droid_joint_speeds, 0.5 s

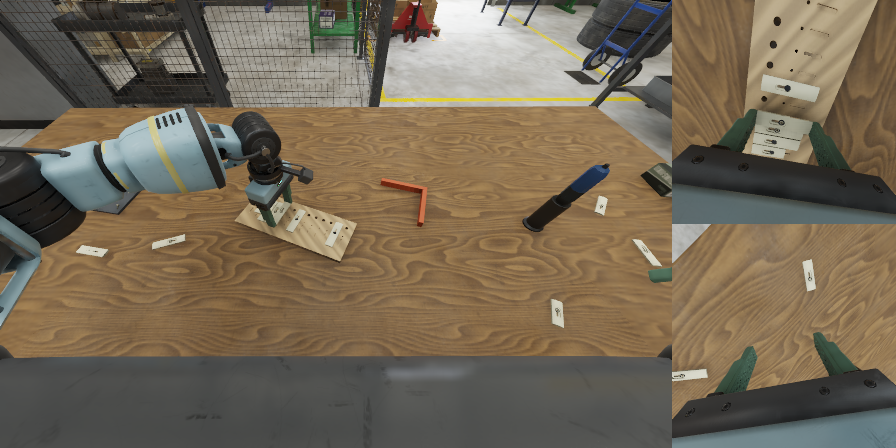R joints 62 116 -59 102 130 -57 5, 331 -588 872, 19 27 -94, 42 85 33, 78. L joints 113 29 -92 87 -97 84 -54, 561 143 797, 0 0 -100, -92 39 0, 72. Torso joints 357. Base. Head 0 55. Camera 204 0 1247, 57 0 -82, 0 -100 0

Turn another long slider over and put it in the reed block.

[-0.24, -0.17, 0.03, -0.66, -0.19, -0.13, 0.17, 0.21, 0.00, 0.00, 0.00, 0.00, 0.00, 0.00, 0.00, 0.38, 0.000, 0.000, 0.000, 0.000, 0.00, 0.00]
